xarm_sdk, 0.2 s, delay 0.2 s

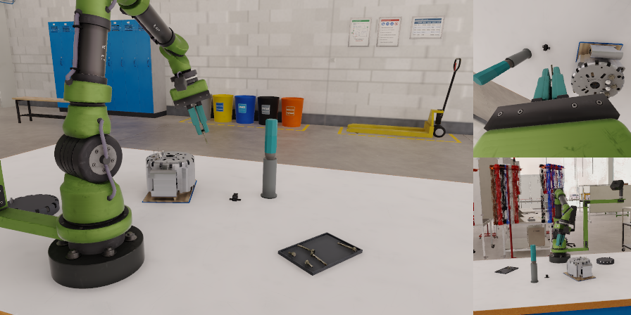R 368 -53 203, 12 -28 -95, -47 83 -30, 8. Camera -504 -452 383, 91 31 -26, 33 -94 1
arm.set_servo_cartesian([367.8, -53.4, 203.2, -162.2, -1.9, -150.8])
arm.set_gripper_position(75)

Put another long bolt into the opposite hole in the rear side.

arm.set_servo_cartesian([348.2, 32.7, 201.3, -170.5, 13.8, -155.2])
arm.set_gripper_position(2)
